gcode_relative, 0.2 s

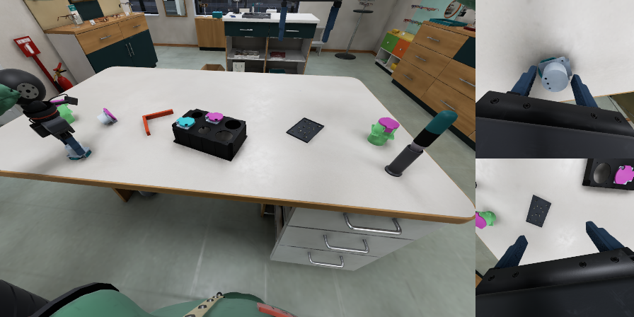R 739 -100 332, 0 0 -100, 0 100 0, 110. L 518 624 36, -1 0 -100, -42 -91 0, 65. Base. Camera 139 13 442, 69 8 -72, 12 -99 0

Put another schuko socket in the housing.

T2 G91 G1 X-0.1 Y0.3 Z0.1 A0.1 B0.1 C0.0 S25.0
